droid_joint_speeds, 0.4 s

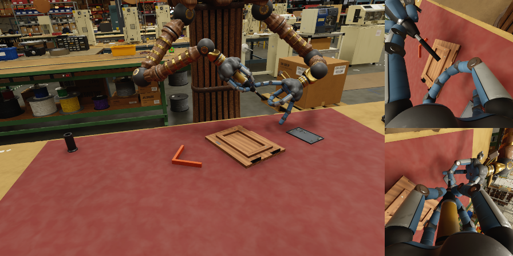R joints 66 48 -94 135 66 -70 32, 513 0 242, 17 71 -68, 81 29 51, 24, tips 0 -22 178, 24 -3 178, 3 21 178, -20 3 178. L joints 76 50 -100 111 99 -67 18, 541 106 138, -5 -83 -55, -99 12 -9, 0, tips 0 7 162, 125 0 173, 0 -8 162, -124 0 173. Torso joints 360. Base. Camera 1594 -454 589, -89 13 -44, 17 98 -5

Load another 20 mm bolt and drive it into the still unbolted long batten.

[0.00, 0.00, 0.00, 0.00, 0.00, 0.00, 0.00, 0.95, 0.000, 0.000, 0.000, 0.000, 0.000, 0.000, 0.000, 0.000, 0.000, 0.000, 0.000, 0.000, 0.06, -0.02, -0.04, 0.18, -0.14, 0.11, 0.17, 1.00, 0.000, 0.000, 0.000, 0.006, 0.000, -0.004, 0.000, 0.000, 0.000, -0.008, 0.000, -0.004, 0.000, 0.000, 0.000, 0.000]
